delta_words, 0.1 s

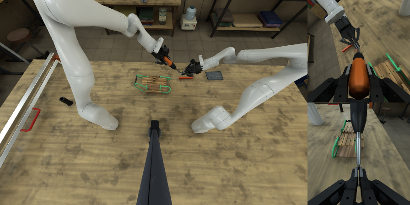R 251 680 571, -81 58 2, 3 0 100, 2. L 93 551 575, 68 73 -1, -42 38 -83, 33. Camera 803, 0 91 41, 100 0 0

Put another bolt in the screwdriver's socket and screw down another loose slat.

R left 2 up 2 tipaway 0 close 2 L up 1 tipaway 0 close 10
